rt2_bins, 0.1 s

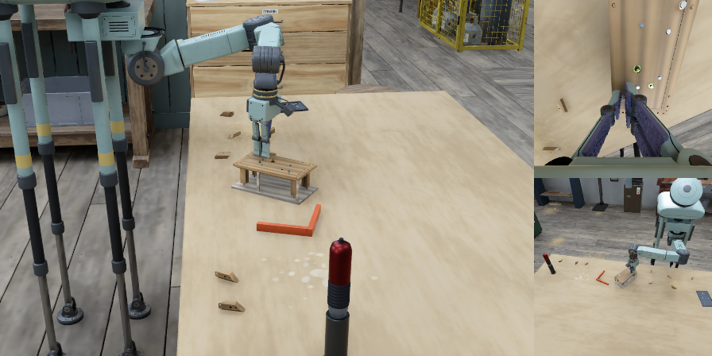R 556 -348 91, -4 2 -100, -57 -82 0, 6. Base. Camera 429 -2030 760, 7 91 -41, 100 -8 0

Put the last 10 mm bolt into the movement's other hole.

0 128 128 128 128 128 128 212 128 128 128
